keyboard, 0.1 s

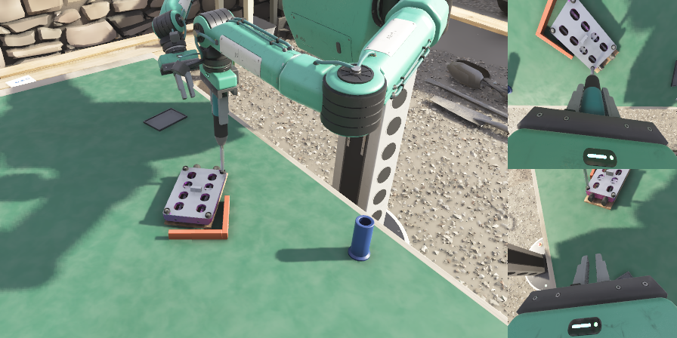R -190 648 1243, 28 77 -58, -90 0 -43, 14. L -79 565 980, 1 100 0, -43 0 90, 34. Base. Camera 1527, 0 59 80, 100 0 0

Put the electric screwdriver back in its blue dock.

L> r3 x9
